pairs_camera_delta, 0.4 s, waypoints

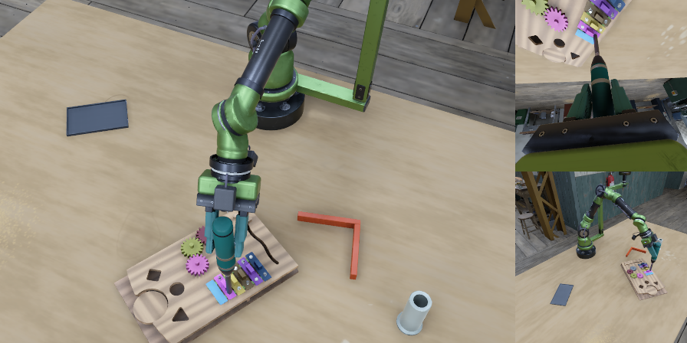R -54 124 927, -9 95 29, 99 12 -11, 37. Camera 993, 0 -63 -78

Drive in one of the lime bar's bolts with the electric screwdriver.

position x=-4 y=-6 z=+5 rotation rx=-3.1 ry=-9.9 rz=-13.9 grip=-37
